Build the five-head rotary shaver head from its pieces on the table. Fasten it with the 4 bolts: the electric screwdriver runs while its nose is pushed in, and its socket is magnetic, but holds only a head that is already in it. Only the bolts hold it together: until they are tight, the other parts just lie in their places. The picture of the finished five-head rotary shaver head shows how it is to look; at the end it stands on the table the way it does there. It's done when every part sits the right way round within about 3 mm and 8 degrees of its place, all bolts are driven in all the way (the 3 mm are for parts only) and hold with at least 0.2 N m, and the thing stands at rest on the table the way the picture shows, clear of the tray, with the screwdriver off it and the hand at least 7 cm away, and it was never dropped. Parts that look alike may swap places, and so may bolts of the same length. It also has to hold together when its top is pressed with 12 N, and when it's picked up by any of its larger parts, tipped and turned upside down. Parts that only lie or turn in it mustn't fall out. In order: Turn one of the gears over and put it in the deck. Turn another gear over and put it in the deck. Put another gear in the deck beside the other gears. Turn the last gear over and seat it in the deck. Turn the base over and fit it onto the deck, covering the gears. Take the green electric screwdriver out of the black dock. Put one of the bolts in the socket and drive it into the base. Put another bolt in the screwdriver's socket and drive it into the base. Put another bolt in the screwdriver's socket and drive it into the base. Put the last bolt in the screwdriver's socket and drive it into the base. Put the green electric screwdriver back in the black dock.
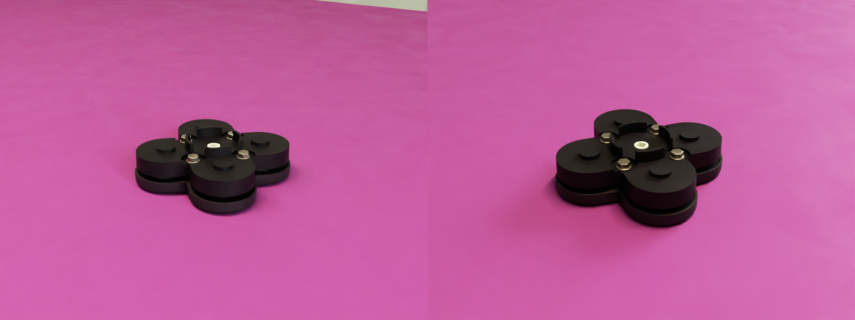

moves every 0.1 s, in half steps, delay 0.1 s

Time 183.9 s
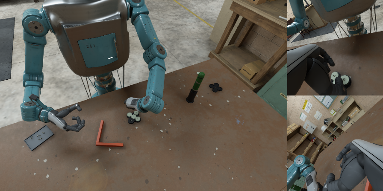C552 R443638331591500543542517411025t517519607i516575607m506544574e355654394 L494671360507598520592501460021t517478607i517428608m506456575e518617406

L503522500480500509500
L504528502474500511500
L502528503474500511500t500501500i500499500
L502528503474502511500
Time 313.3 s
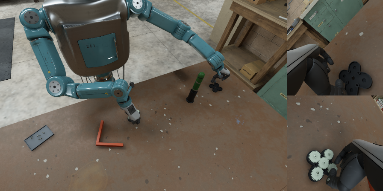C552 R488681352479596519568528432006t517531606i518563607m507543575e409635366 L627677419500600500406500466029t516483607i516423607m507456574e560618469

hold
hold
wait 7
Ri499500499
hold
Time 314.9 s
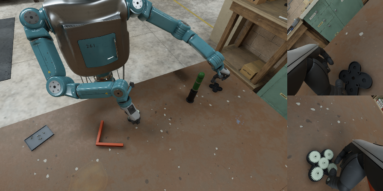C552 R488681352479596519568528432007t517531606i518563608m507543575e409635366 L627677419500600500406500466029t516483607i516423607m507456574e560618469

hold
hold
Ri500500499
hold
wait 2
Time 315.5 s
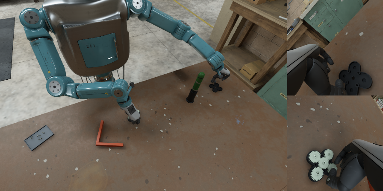C552 R488681352479596519568528432006t517531606i518563607m507543575e409635366 L627677419500600500406500466029t516483607i516423607m507456574e560618469

Ri500500501
hold
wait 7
Ri500500499
hold
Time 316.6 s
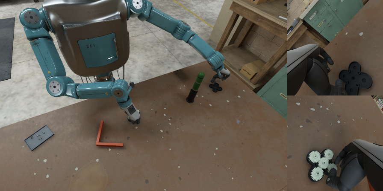C552 R488681352479596519568528432006t517531606i518563608m507543575e409635366 L627677419500600500406500466029t516483607i516423607m507456574e560618469

hold
hold
Ri500500501
hold
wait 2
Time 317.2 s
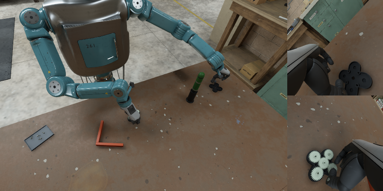C552 R488681352479596519568528432007t517531606i518563608m507543575e409635366 L627677419500600500406500466029t516483607i516423607m507456574e560618469

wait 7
Ri499500499
hold
hold
hold
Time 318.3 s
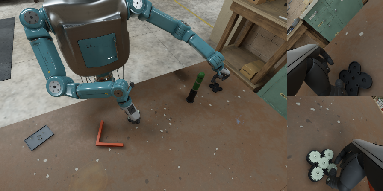C552 R488681352479596519568528432007t517531606i518563607m507543575e409635366 L627677419500600500406500466029t516483607i516423607m507456574e560618469

Ri500500501
hold
hold
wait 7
Ri500500499
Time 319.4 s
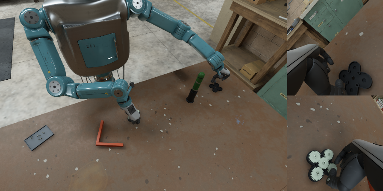C552 R488681352479596519568528432007t517531606i518563608m507543575e409635366 L627677419500600500406500466029t516483607i516423607m507456574e560618469

hold
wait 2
Ri500500501
hold
hold
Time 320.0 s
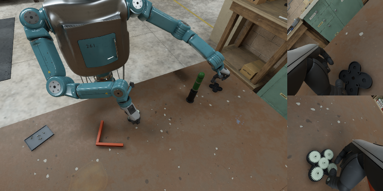C552 R488681352479596519568528432007t517531606i518563607m507543575e409635366 L627677419500600500406500467029t516483607i516423607m507456574e560618469

hold
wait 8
Ri499500499
hold
hold
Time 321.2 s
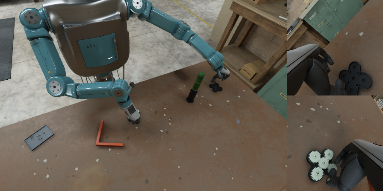C552 R488681352479596519568528432007t517531606i518563607m507543575e409635366 L627677419500600500406500466029t516483607i516423607m507456574e560618469

Ri500500501
hold
hold
hold
hold
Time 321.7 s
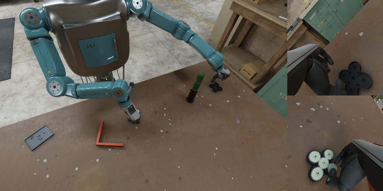C552 R488681352479596519568528432007t517531606i518563608m507543575e409635366 L627677419500600500406500466029t516483607i516423607m507456574e560618469

hold
hold
Ri500500499
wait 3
Ri500500501
hold
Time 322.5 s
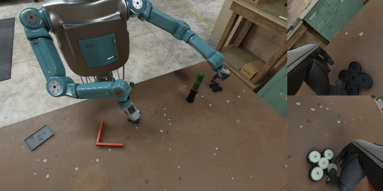C552 R488681352479596519568528432007t517531606i518563607m507543575e409635366 L627677419500600500406500466029t516483607i516423607m507456574e560618469

hold
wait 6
Ri500500499
hold
hold
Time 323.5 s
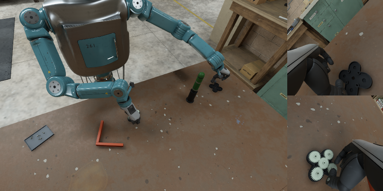C552 R488681352479596519568528432007t517531606i518563608m507543575e409635366 L627677419500600500406500466029t516483607i516423607m507456574e560618469

hold
Ri500500501
hold
hold
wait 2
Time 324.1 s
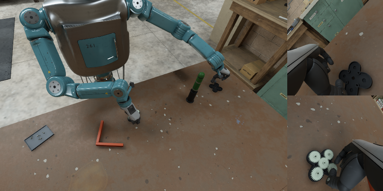C552 R488681352479596519568528432007t517531606i518563608m507543575e409635366 L627677419500600500406500466029t516483607i516423607m507456574e560618469

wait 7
Ri499500499
hold
hold
hold
Ri500500501
hold
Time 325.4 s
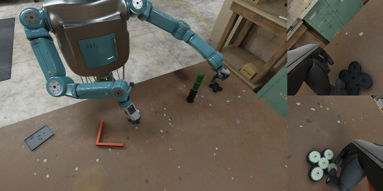C552 R488681352479596519568528432007t517531606i518563607m507543575e409635366 L627677419500600500406500467029t516483607i516423607m507456574e560618469

hold
hold
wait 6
Ri500500499
hold
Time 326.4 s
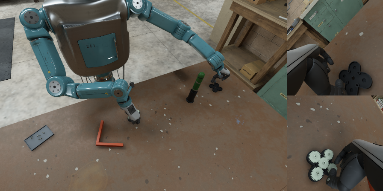C552 R488681352479596519568528432007t517531606i518563608m507543575e409635366 L627677419500600500406500466029t516483607i516423607m507456574e560618469

hold
hold
Ri500500501
hold
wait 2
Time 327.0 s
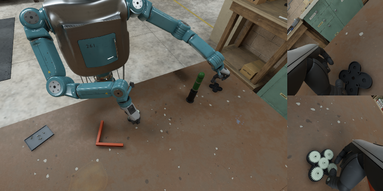C552 R488681352479596519568528432007t517531606i518563608m507543575e409635366 L627677419500600500406500466029t516483607i516423607m507456574e560618469

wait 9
Ri499500499
hold
hold
Ri500500501
hold
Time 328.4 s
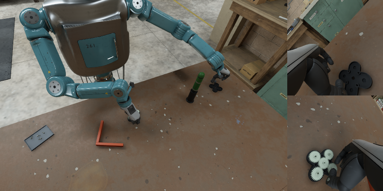C552 R488681352479596519568528432007t517531606i518563607m507543575e409635366 L627677419500600500406500466029t516483607i516423607m507456574e560618469

hold
hold
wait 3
Ri500500499
hold
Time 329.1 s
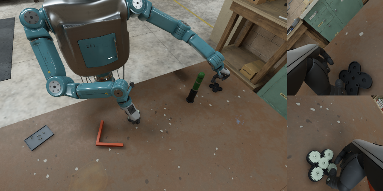C552 R488681352479596519568528432007t517531606i518563608m507543575e409635366 L627677419500600500406500466029t516483607i516423607m507456574e560618469

hold
hold
Ri500500501
hold
hold
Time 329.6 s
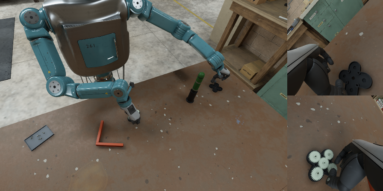C552 R488681352479596519568528432007t517531606i518563608m507543575e409635366 L627677419500600500406500466029t516483607i516423607m507456574e560618469

hold
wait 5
Ri500500499
hold
hold
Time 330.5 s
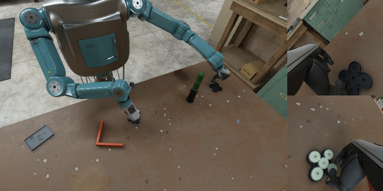C552 R488681352479596519568528432006t517531606i518563607m507543575e409635366 L627677419500600500406500466029t516483607i516423607m507456574e560618469

hold
Ri500500501
hold
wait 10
Ri499500499
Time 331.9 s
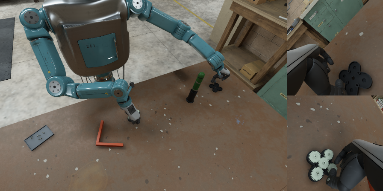C552 R488681352479596519568528432007t517531606i518563608m507543575e409635366 L627677419500600500406500466029t516483607i516423607m507456574e560618469

hold
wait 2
Ri500500501
hold
hold
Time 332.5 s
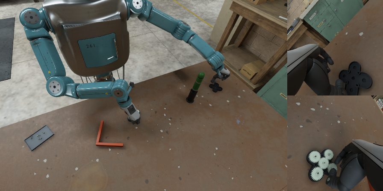C552 R488681352479596519568528432007t517531606i518563607m507543575e409635366 L627677419500600500406500466029t516483607i516423607m507456574e560618469

hold
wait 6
Ri500500499
hold
hold
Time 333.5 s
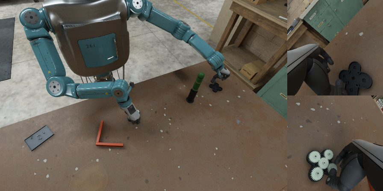C552 R488681352479596519568528432007t517531606i518563608m507543575e409635366 L627677419500600500406500466029t516483607i516423607m507456574e560618469

hold
Ri500500501
hold
hold
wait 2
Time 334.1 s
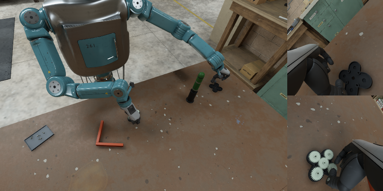C552 R488681352479596519568528432007t517531606i518563608m507543575e409635366 L627677419500600500406500466029t516483607i516423607m507456574e560618469

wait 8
Ri499500499
hold
hold
Ri500500501
hold
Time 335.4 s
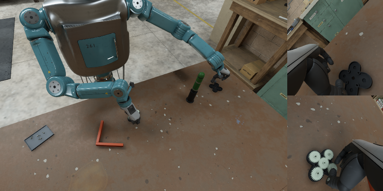C552 R488681352479596519568528432007t517531606i518563607m507543575e409635366 L627677419500600500406500466029t516483607i516423607m507456574e560618469

hold
hold
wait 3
Ri500500499
hold
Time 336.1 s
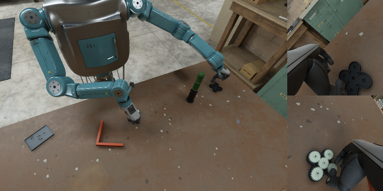C552 R488681352479596519568528432007t517531606i518563608m507543575e409635366 L627677419500600500406500466029t516483607i516423607m507456574e560618469

hold
hold
Ri500500501
hold
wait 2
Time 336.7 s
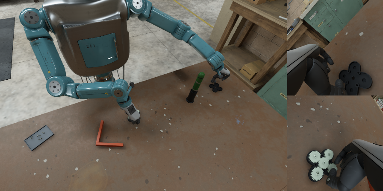C552 R488681352479596519568528432007t517531606i518563608m507543575e409635366 L627677419500600500406500466029t516483607i516423607m507456574e560618469

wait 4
Rt500498500i499501499
R500496500499502498500t500495500i499505499
R500492500498502497500t500499500i500502500
R498490501489504488500t499495500i499506500
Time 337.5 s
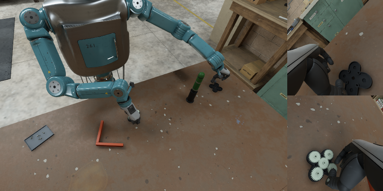C552 R488681352480596519567527431009t517529606i518564607m507543575e409635366 L627677419500600500406500466029t516483607i516423607m507456574e560618469

R495492503481506479500t500498500i500502500
R493492505477508474500t499493500i499506500
R495492503477508474500
R498496504485506482500
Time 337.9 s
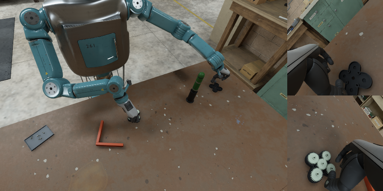C552 R488679352493599507567510426016t517525606i517569607m507543575e402639367 L627677419500600500406500467029t516483607i516423607m507456574e560618469

R500498503
hold
hold
Re503516518
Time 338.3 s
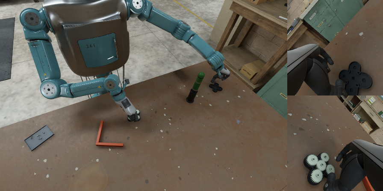C552 R488678352502600500565499424021t516521606i517572608m507543575e398641368 L627677419500600500406500466029t516483607i516423607m507456574e560618469

hold
hold
R500500500
hold
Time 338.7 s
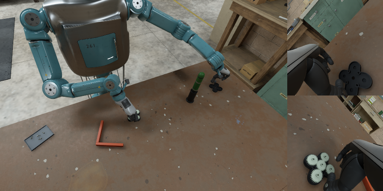C552 R488678352501600501565500424021t516521606i517573608m507543575e399643370 L627677419500600500406500466029t516483607i516423607m507456574e560619469

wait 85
R500502500t500501500i500499500
R500508500
R500516500
R498518501t500503499i500498499m500500498
R497516500t500501500i500499500m499500500
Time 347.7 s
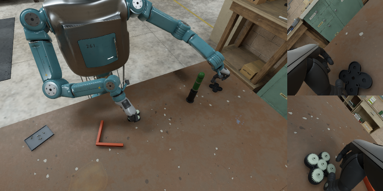C552 R488680352501600501565500424020t516522606i517572608m507543575e399644371 L627677419500600500406500466029t516483607i516423607m507456574e560619469

R499514498t500502500i500498500m500500499
R500510500t500502500i500497500m500500497
R500506500t501503499
Rt501503499i501497499m500500497
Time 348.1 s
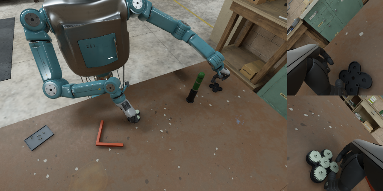C552 R488683352501600501565500424017t516524606i517569607m506543573e398644371 L627677419500600500406500466029t516483607i516423607m507456574e560619469

R500500500i500497499m500500497
Rt500502500m500500497
Rt500502500i500498500m500500497
Rt500502500i500498500m500500497
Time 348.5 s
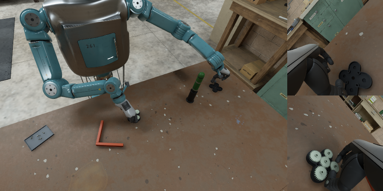C552 R488683352501600501565500424013t517527606i517566607m506543569e398644371 L627677419500600500406500466029t516483607i516423607m507456574e560619469

R500498500t500503500i500497500
Rm500501498
R500498500
Rt501504499i501496499m500501499
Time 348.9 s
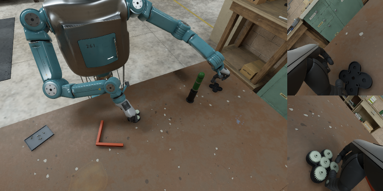C552 R488683352501600501565500424012t517528606i517566607m506544566e398644371 L627677419500600500406500466029t516483607i516423607m507456574e560619469

R500498500
R500496500
Rt500503499
R500498500500498500500t500503499i500497499
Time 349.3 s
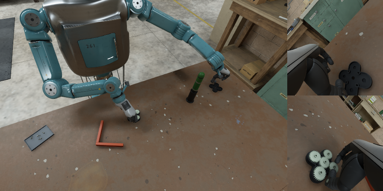C552 R488683352501600501565500424010t518529606i518564607m506545565e398644371 L627677419500600500406500467029t516483607i516423607m507456574e560619469

R500498500500494500500
R500498500500490500500t500502500i500498500
R500500500500502500500i500498500
R500502500
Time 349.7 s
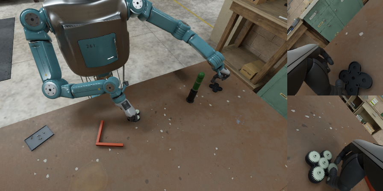C552 R488682352501600501568500427005t518533605i518561607m506545565e397644371 L627677419500600500406500466029t516483607i516423607m507456574e560619469

Rt500502499i500497499
hold
hold
Rt500501500i500498500
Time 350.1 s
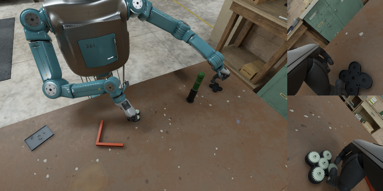C552 R488682352501600501566500425005t518533605i518561607m506545565e398644371 L627677419500600500406500466029t516483607i516423607m507456574e560619469

Rm500500501
Rt500500501i500499500m500499502
R500500500500496500500m500499503
R500500500500488500500m500499504
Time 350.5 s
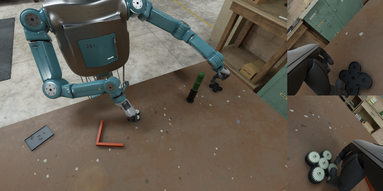C552 R488682352501600501566500425004t518533606i518561608m506544566e398644371 L627677419500600500406500466029t516483607i516423607m507456574e560619469

R500500500500482500500m500500504
R500500500498480501500t500499500
R500500500498480501500t500499500m500500502
R500500500500482500500m500500502
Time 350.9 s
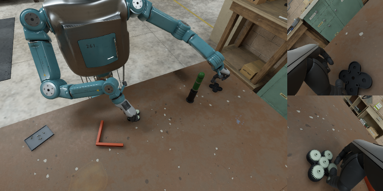C552 R488682352501600500574500433004t518533606i518561608m506544570e396643369 L627677419500600500406500467029t516483607i516423607m507456574e560619469

R499500498502488499500t500499500i500502500m500500504
hold
hold
hold
